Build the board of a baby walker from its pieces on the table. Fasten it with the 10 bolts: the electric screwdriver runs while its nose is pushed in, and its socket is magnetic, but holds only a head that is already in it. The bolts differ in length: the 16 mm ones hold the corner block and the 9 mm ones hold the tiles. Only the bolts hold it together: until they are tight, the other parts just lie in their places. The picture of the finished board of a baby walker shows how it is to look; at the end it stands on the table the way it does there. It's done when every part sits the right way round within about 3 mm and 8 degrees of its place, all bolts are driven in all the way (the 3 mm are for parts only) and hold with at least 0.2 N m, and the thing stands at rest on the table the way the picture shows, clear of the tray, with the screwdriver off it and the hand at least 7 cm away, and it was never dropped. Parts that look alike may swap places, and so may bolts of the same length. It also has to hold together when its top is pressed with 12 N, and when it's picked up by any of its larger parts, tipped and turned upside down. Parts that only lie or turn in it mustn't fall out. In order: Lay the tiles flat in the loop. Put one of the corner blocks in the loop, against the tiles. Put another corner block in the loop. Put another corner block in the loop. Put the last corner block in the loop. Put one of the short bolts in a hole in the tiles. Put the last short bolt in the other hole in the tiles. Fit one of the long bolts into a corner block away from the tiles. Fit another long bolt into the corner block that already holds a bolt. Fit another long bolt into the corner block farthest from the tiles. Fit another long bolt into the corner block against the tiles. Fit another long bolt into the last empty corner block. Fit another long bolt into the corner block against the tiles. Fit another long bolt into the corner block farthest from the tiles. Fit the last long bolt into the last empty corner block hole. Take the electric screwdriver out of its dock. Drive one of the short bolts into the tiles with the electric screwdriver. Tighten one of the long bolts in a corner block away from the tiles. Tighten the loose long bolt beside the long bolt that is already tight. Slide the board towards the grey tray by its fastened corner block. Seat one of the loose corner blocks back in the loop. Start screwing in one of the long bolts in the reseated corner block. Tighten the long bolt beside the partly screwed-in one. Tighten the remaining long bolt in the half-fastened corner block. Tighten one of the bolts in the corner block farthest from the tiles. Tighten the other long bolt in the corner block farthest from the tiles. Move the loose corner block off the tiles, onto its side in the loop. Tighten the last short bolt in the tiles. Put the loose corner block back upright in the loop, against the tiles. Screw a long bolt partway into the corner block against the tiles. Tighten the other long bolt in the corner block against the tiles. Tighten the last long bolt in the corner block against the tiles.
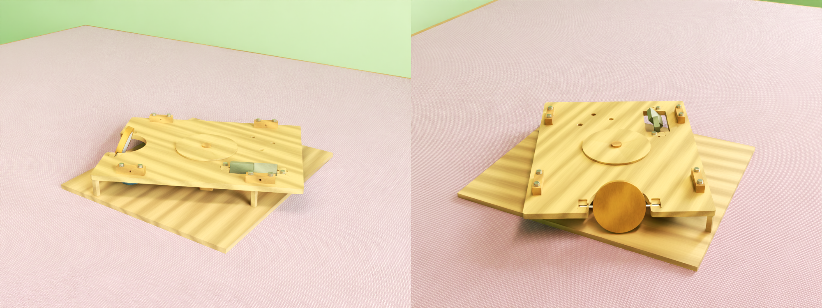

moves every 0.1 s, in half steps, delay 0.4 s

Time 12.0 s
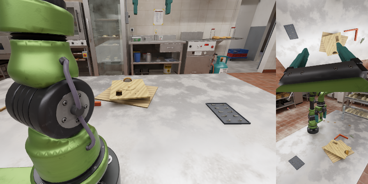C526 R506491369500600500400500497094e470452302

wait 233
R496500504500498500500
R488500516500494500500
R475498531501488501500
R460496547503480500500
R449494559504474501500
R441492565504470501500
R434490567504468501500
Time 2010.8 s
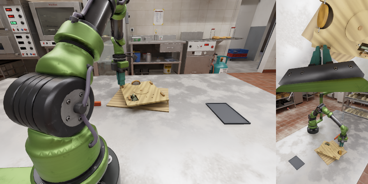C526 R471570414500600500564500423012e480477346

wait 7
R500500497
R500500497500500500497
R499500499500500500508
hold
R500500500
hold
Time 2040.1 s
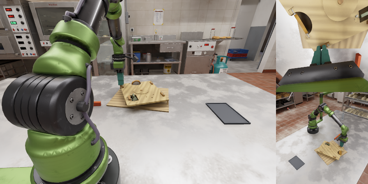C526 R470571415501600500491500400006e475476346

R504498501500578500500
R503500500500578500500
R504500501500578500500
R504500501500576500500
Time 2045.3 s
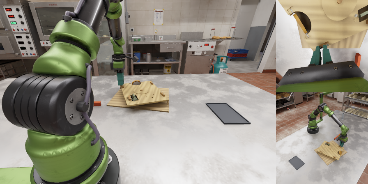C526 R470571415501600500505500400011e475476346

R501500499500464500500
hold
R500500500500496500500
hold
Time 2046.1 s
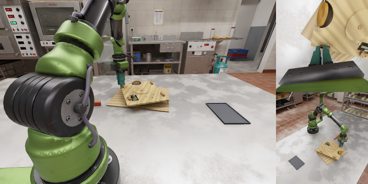C526 R471571414500600501564500423011e480477345

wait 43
R500500500500500500497
hold
R500500500500500500508
hold
R500500500500500500497
hold
R500500500500500500497
hold
R500500500500502500500
R499500501500516500500
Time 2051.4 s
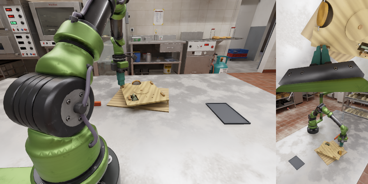C526 R471571414500600501564500423010e480477345

R499500501500532500500
R497500503500554500500
R499500504500570500500
R499500504500576500500
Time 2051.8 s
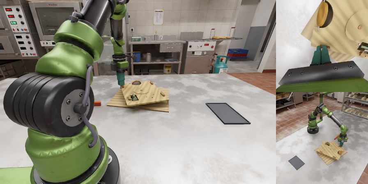C526 R471571414500600501563500423006e480477345

R499500504500576500500
R500500503500578500500
R500500503500578500500
R502500504500578500500
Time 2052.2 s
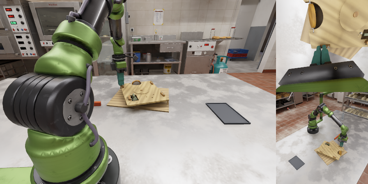C526 R470571414501600500532500405006e477477346

R502500504500578500500
R503500503500578500500
R504500501500578500500
R504500501500576500500
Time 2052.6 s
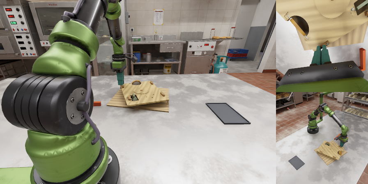C526 R470571415501600500475500403006e474477347

R504500498500576500500
R504500498500578500500
R504500498500578500500
R504500498500578500500
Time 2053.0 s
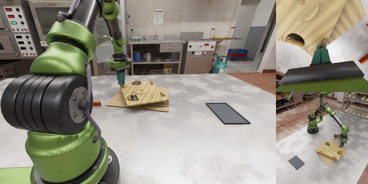C526 R471571416500600500427500432006e470477347

R504500498499578501500
R504498498497578500500
R501498499499578499500
R503498500500576500500e489500501
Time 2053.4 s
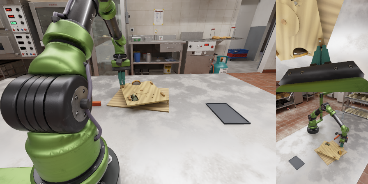C526 R472571416500600501402500482006e467477348

R503500500501576501500
R501500499500578500500
R501500499500578500500
R501500499500578500500
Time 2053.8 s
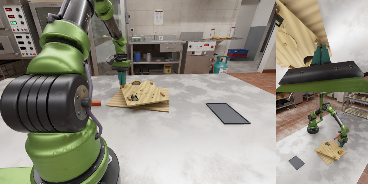C526 R473571416500600500408501539006e463477348

R500500497500578500500
R500500497500576500500
R500498497501574501500
R499498499501562501500
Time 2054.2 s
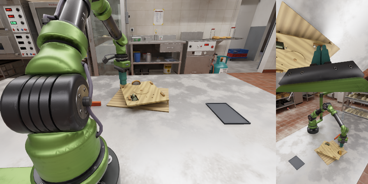C526 R473571416500600500444500583006e460477348

R499498499500546500505
R499498499500524500500
hold
hold
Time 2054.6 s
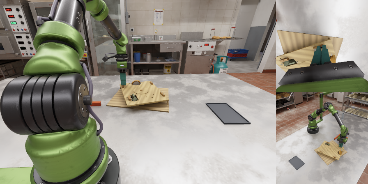C526 R474571415500600500497500600006e456478348

R501502499500498500500
R500502500500484500500
R501500501500466500500
R502498504500446500500
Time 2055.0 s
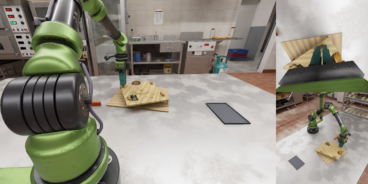C526 R473570415500600500518500598011e454478348

R500500503500432500500
R500502503500424500500
R500502503500422500500
R499500504500422500500
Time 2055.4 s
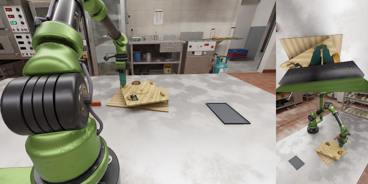C526 R474570415500600500506500600011e455477348

R497500503500422500500
R497500503500422500500
R496500502500422500500
R496500502500424500500
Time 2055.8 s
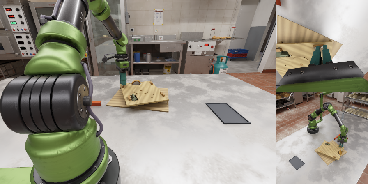C526 R474571415500600500454500589011e460477348

R496500502501424499500
R496500502501422499500
R494502500499422499500
R494500500499422499500
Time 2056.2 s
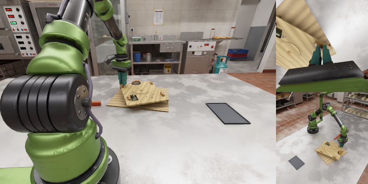C526 R473571416500600500413500549011e463477348

R496500499500422500500
R497500497500424500500
R497500497500424500500
R496498499500422500500
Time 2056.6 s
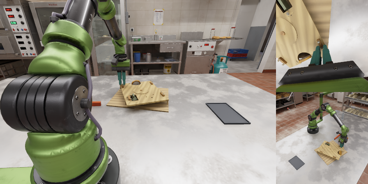C526 R472571416501600500400501495011e467477348

R496498499500422500500
R497500497500422500500
R498500496500422500500
R500500497499424499500
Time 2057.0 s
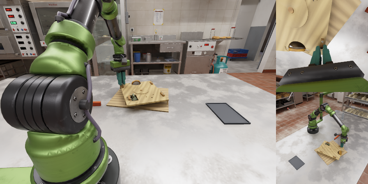C526 R471571416501600500419501442011e470477347

R501500496499424499500
R498502496500422500500
R500502494500422500500
R500500494500422500500
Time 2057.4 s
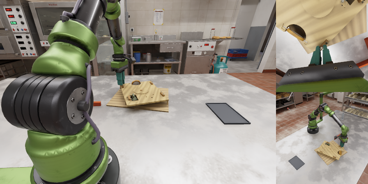C526 R470571416500600501464501407011e474476347

R501500496500426500500
R503500497500438500500
R503500497500456500500
R501500499500476500500
